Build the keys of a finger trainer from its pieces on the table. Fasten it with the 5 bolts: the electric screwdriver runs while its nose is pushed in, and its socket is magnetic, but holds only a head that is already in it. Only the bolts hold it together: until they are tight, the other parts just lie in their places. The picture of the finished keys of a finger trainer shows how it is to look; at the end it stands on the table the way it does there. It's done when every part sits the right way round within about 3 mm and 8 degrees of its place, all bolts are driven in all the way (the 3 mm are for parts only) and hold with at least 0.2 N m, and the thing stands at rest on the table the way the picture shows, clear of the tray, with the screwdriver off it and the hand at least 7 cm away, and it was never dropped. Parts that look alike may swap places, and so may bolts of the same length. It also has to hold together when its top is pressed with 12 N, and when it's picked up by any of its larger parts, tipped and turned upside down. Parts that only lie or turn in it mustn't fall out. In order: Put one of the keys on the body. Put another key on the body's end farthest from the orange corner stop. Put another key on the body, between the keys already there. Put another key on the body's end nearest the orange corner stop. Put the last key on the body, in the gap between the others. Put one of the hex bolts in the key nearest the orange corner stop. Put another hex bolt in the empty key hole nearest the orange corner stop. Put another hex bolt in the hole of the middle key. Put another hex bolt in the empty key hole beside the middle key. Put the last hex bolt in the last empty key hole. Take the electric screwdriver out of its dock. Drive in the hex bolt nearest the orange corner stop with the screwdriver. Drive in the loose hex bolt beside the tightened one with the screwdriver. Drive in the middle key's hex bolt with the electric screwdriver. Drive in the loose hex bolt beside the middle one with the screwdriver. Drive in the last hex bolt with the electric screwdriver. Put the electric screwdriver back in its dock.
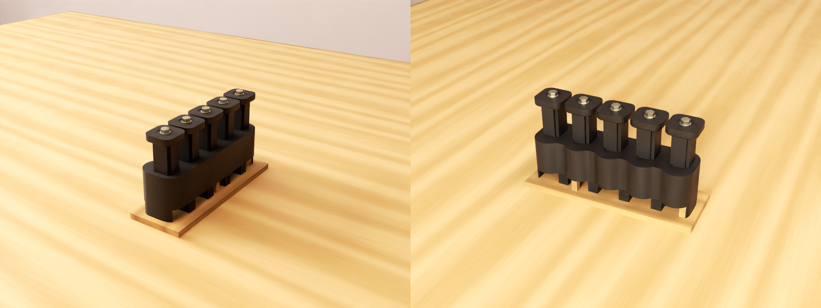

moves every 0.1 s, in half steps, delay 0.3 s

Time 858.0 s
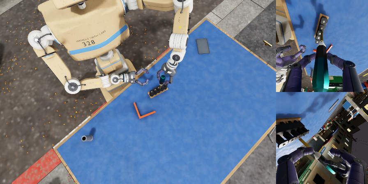C574 R509741344597519514505426567040t500471630i500528631e389710321 L530723331476594474576501435023t500518645i500479646e549645404

L481488501
hold
hold
hold
hold
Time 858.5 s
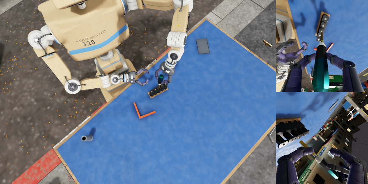C574 R509740344597519514505426567040t500471630i500528631e389710321 L527719331476594474576501435023t500518645i500479646e548643404

L496496501
hold
Li500538480
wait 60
L500496506
L504498509
L506506510
L504512509
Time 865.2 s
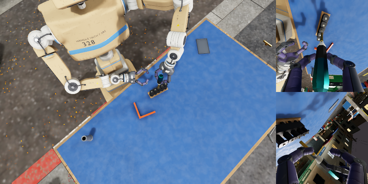C574 R509741344597519514505426567040t500471630i500528631e389710321 L527719331476594474576501435023t500518645i500479646e548643404

L500510504
hold
L496498501
hold
hold
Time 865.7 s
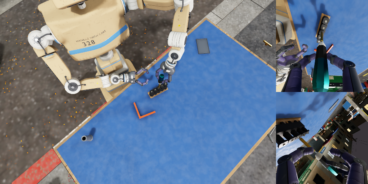C574 R509741344597519514505426567040t500471630i500528631e389710321 L528722333476594474576501435023t500518645i500479646e549645405

hold
hold
hold
L496498501
hold
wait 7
